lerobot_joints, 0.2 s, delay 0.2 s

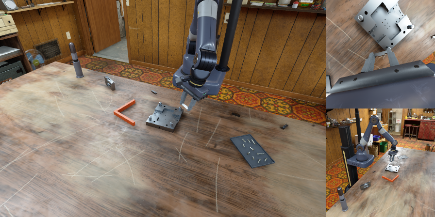R joints -18 35 98 -16 54 52, 449 77 837, -1 -24 -97, -39 -89 22, 38. Torso joints 430. Base. Camera 1108 249 1318, -74 -32 -60, -41 91 2
{"j1.pos": -18.2, "j2.pos": 34.6, "j3.pos": 97.6, "j4.pos": -15.8, "j5.pos": 53.6, "j6.pos": 51.6, "grip.pos": 34, "t1.pos": 430.0, "forward.pos": 0.0, "left.pos": 0.0, "turn_left.pos": 0.0}

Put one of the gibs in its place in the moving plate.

{"j1.pos": -9.2, "j2.pos": 40.8, "j3.pos": 86.9, "j4.pos": -7.9, "j5.pos": 68.4, "j6.pos": 29.3, "grip.pos": 25, "t1.pos": 430.0, "forward.pos": 0.0, "left.pos": 0.0, "turn_left.pos": 0.0}
